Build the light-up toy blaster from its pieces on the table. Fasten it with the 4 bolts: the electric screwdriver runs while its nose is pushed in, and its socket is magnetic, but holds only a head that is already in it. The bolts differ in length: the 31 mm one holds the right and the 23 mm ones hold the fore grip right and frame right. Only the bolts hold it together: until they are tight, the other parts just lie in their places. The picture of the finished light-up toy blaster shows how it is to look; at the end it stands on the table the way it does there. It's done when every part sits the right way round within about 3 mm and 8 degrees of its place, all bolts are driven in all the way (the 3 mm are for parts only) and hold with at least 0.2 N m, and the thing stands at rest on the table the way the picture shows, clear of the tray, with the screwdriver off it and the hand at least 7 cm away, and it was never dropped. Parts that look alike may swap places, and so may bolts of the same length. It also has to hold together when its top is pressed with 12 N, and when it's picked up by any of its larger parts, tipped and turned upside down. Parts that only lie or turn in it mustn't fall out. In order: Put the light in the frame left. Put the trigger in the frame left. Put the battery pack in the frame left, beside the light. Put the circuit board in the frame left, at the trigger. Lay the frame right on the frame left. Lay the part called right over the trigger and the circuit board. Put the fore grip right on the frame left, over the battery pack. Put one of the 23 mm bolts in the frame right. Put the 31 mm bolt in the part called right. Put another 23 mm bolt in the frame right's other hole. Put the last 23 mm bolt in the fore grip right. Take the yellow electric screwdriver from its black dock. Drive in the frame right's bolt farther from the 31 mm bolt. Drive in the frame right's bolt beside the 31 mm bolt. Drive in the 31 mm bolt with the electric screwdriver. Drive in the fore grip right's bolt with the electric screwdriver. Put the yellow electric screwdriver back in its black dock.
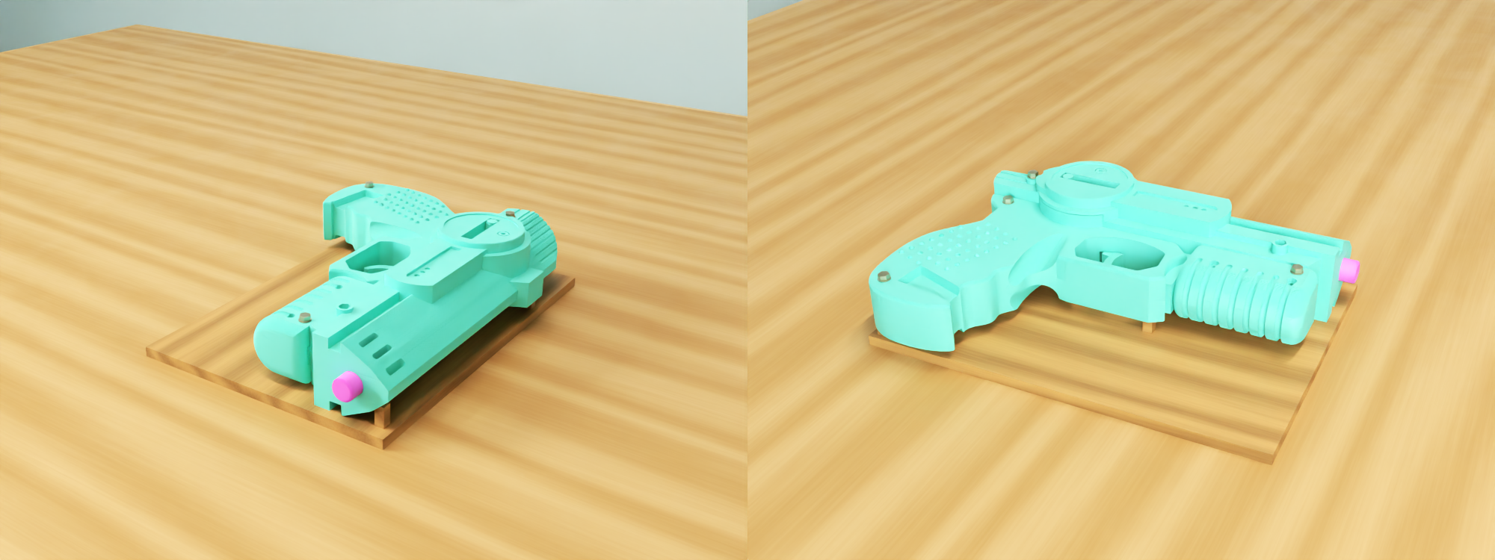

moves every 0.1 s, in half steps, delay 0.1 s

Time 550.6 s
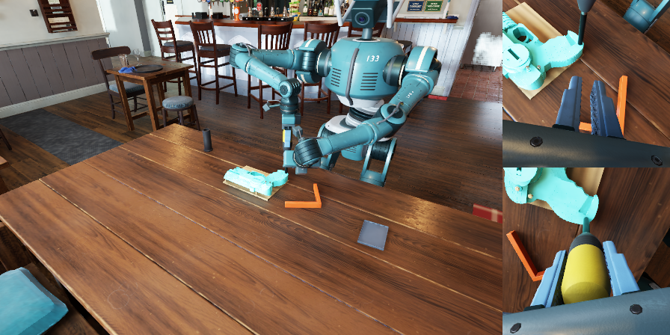C531 R534628508496600501509499600037e489557564 L538634471498564577600507496012e605590462

R498512501
hold
hold
R498512501
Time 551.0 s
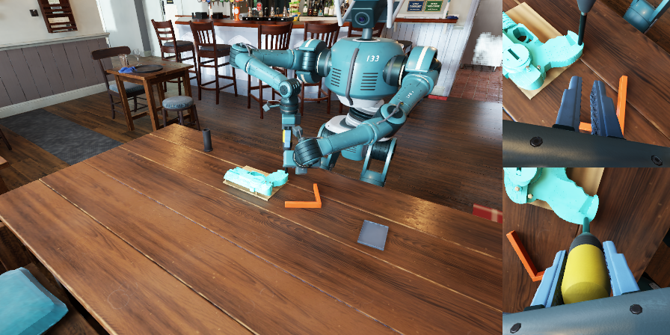C531 R534629508496600501509499600037e489557564 L538634471498564577600507496012e605590462

hold
hold
hold
hold
Re492634517
